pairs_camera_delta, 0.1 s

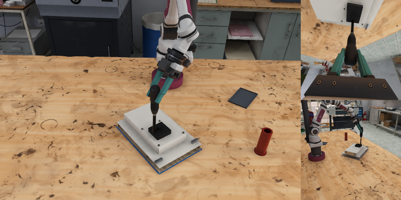R 13 -12 964, -46 87 20, 62 47 -63, 36. Camera 815, 0 -80 -60

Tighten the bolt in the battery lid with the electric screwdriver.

position x=+0 y=+2 z=+2 rotation rx=-0.3 ry=+0.2 rz=-0.1 grip=-10
